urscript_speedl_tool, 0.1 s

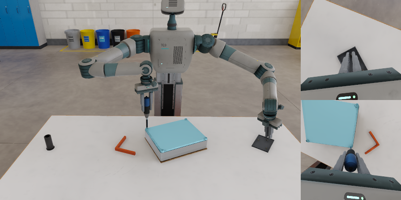R -27 670 1188, -1 100 1, -93 0 -38, 37. L 741 857 1158, 27 95 17, 52 1 -86, 10. Base. Camera 896, 0 46 89, 100 1 0

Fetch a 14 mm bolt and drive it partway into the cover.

speedl(in_tool([0.007, -0.003, 0.018, 0.00, 0.00, 0.00]), a=5) # right
rq_move(254) # right
speedl(in_tool([0.000, 0.000, 0.000, 0.00, 0.00, 0.00]), a=5) # left
rq_move(235) # left
set_base([0.000, 0.000, 0.00])
